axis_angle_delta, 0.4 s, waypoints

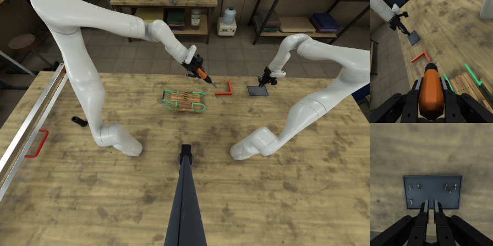R 564 -561 69, -5 -3 -100, -7 100 -2, 9. L 477 -71 251, 2 -68 -73, -84 39 -38, 33. Camera -101 2 803, 41 1 -91, 3 -100 0

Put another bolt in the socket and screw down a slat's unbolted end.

right position: -1.4 -3.3 -1.4; rotation: 0.26 -0.43 0.87 6.0; gripper: 1.0
left position: 0.0 0.0 0.1; rotation: 0.96 -0.16 0.21 0.2; gripper: 2.2
